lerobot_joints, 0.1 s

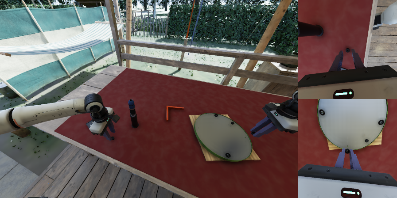R joints 71 70 -80 70 -92 80 -81, 465 -537 94, 0 2 -100, 99 -15 -1, 19. L joints 66 55 -85 112 -108 81 -38, 401 249 51, 0 0 -100, -100 9 0, 36. Torso joints 377. Base. Camera 152 8 590, 72 7 -69, 9 -100 0
{"right_j1.pos": 71.2, "right_j2.pos": 69.7, "right_j3.pos": -80.3, "right_j4.pos": 70.1, "right_j5.pos": -91.9, "right_j6.pos": 80.5, "right_j7.pos": -81.3, "right_grip.pos": 15, "left_j1.pos": 65.7, "left_j2.pos": 55.4, "left_j3.pos": -85.3, "left_j4.pos": 111.6, "left_j5.pos": -108.4, "left_j6.pos": 80.8, "left_j7.pos": -38.1, "left_grip.pos": 28, "t1.pos": 376.7, "forward.pos": 0.0, "left.pos": 0.0, "turn_left.pos": 0.0}

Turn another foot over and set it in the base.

{"right_j1.pos": 68.5, "right_j2.pos": 68.0, "right_j3.pos": -81.1, "right_j4.pos": 67.7, "right_j5.pos": -92.9, "right_j6.pos": 76.8, "right_j7.pos": -82.2, "right_grip.pos": 10, "left_j1.pos": 65.7, "left_j2.pos": 55.5, "left_j3.pos": -85.3, "left_j4.pos": 111.6, "left_j5.pos": -108.3, "left_j6.pos": 80.8, "left_j7.pos": -38.1, "left_grip.pos": 28, "t1.pos": 376.9, "forward.pos": 0.0, "left.pos": 0.0, "turn_left.pos": 0.0}
